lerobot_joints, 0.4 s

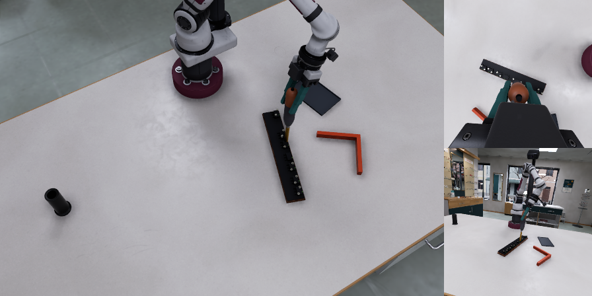R joints -30 22 105 -44 73 116, 350 106 190, 8 -35 -93, -99 5 -11, 32. Camera 888 -409 1184, -44 25 -86, 50 86 -1
{"j1.pos": -30.3, "j2.pos": 21.5, "j3.pos": 104.6, "j4.pos": -43.9, "j5.pos": 73.1, "j6.pos": 116.2, "grip.pos": 40}

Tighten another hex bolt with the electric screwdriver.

{"j1.pos": -40.3, "j2.pos": 16.7, "j3.pos": 116.6, "j4.pos": -52.4, "j5.pos": 66.7, "j6.pos": 139.2, "grip.pos": 0}
